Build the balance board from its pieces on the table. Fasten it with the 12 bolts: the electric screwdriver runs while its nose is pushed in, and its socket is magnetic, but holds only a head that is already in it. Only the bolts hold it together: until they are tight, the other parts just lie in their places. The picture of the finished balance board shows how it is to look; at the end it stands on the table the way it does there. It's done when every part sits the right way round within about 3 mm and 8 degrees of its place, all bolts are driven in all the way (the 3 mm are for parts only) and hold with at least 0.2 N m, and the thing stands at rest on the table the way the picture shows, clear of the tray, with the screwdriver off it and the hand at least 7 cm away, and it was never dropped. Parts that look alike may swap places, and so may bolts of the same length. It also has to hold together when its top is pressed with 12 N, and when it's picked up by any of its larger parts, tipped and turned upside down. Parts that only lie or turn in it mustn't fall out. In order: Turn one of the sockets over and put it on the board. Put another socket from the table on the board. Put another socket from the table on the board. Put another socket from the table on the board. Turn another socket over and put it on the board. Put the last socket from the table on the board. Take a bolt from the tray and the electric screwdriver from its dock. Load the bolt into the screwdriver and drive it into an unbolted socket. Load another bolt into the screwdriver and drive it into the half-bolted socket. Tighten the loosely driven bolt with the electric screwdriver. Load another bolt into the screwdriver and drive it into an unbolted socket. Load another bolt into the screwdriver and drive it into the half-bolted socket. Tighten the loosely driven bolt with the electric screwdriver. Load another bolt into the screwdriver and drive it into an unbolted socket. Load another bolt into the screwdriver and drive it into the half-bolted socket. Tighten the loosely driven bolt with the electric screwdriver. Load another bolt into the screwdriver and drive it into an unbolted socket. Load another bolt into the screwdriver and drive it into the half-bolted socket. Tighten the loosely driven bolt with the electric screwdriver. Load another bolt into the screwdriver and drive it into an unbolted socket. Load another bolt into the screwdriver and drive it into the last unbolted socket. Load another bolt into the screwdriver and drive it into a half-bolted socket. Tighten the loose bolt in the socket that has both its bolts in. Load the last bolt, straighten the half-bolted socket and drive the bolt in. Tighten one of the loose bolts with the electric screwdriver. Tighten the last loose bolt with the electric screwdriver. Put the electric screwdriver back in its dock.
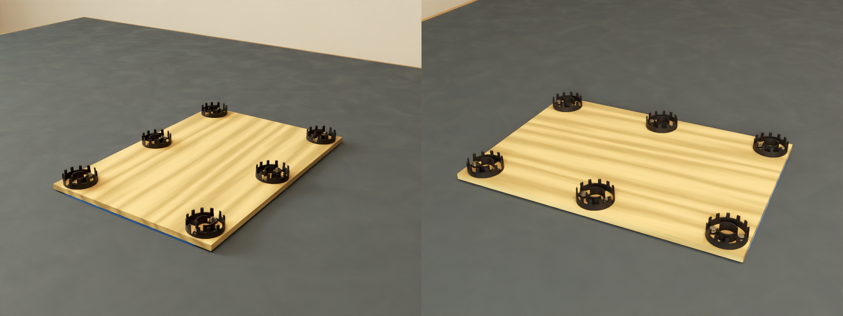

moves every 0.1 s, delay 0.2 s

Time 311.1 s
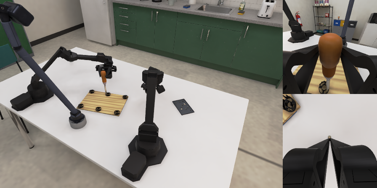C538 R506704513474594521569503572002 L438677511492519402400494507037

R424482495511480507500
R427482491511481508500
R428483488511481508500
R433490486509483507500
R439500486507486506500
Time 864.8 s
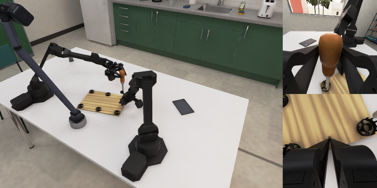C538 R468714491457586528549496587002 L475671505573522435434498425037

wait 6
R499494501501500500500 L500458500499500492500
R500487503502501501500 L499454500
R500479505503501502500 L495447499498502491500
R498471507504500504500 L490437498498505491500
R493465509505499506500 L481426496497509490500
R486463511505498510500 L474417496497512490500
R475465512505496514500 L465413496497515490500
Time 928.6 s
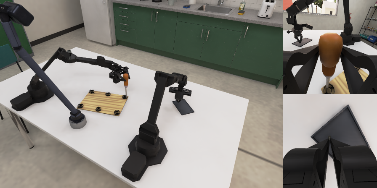C538 R570712497504600505596498473002 L481677503566522428427496432037

R451474515509482503500
R443480515510479504500
R439484514511478504500
R437486512511477505500
R436486509512477505500
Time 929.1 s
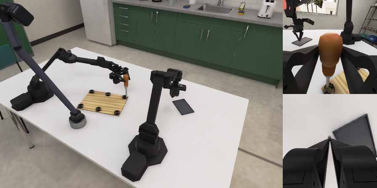C538 R556704500498599512600503491002 L481678503565522428427496432037

R435486507512477505500 L499507502
R435486504512477505500 L499507503
R435488501512477505500
R435489498512477505500
R435489495513478505500
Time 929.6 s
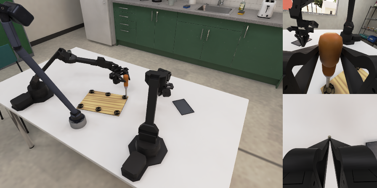C538 R532703503486597521597510523002 L481679503565522427426495432036

R436488492513478504500
R437486489513478504500
R438486485514478504500
R438487481514478505500
R439489477514479504500 L499507505
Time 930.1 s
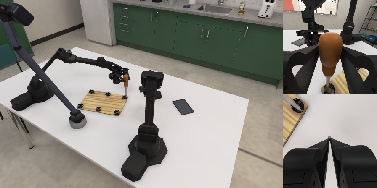C538 R507703500472592526584510553002 L481679503565522427426496433036

R442490474513480504500 L499507505
R447495474512481503500
R453503476509484503500
R459511482507488502500
R465517491505492502500 L499507505
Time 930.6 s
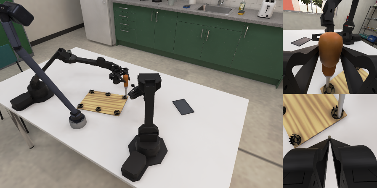C538 R484702491459587529564504577002 L481679503565522427426496433036

R472519500504495501500
R479519507503498501500
R484515510
R488510509
R492506507
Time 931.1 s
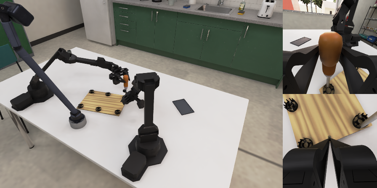C538 R471709487454584529554500584002 L481679502565522427426495433036

R495502505502500500500
R497501502501499500500
R497501501 L500506506502499501490
R497501500500499500500 L500506506502499501490
L500506507502499501490
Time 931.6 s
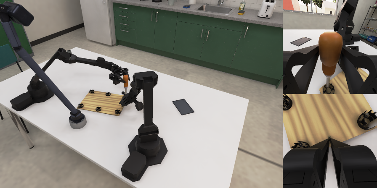C538 R469714488455584529555500584002 L481679502565522427426495433036

R498501500
hold
hold
hold
hold
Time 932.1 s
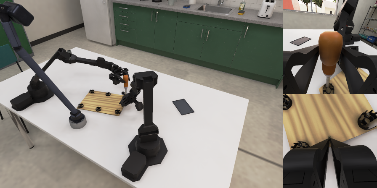C538 R469714488455584529555500584002 L481679502565522427426494433037

hold
hold
L500505506
hold
hold
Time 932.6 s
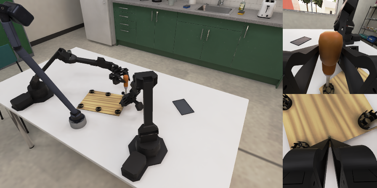C538 R469714488455584529555500584002 L481679502565522427426494433037

hold
hold
hold
hold
hold
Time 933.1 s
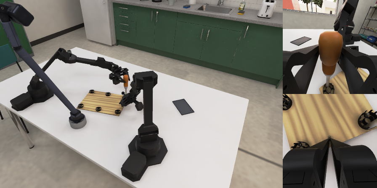C538 R469714488455584529555500584002 L481679502565522427426494433037

hold
hold
hold
hold
hold
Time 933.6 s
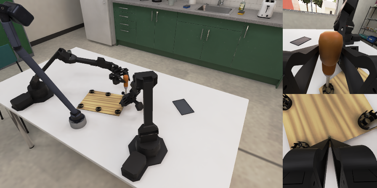C538 R469714488455584529555500584002 L481679502565522427426494433037

hold
hold
hold
hold
L500505506
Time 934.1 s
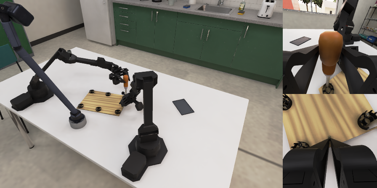C538 R469714488455584529555500584002 L481679502565522427426494433037

hold
hold
hold
hold
hold
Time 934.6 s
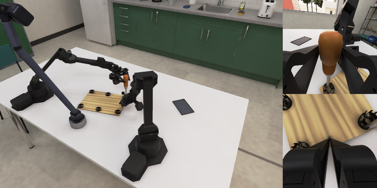C538 R469714488455584529555500584002 L481679503565522427426495432037

hold
hold
hold
hold
hold
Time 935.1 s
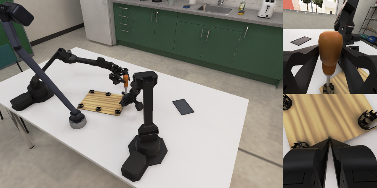C538 R469714488455584529555500584002 L481679503565522427426495432037

hold
hold
hold
hold
hold
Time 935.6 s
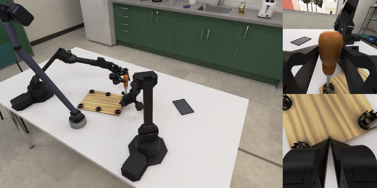C538 R469714488455584529555500584002 L481679502565522427426495433037

hold
hold
hold
hold
hold
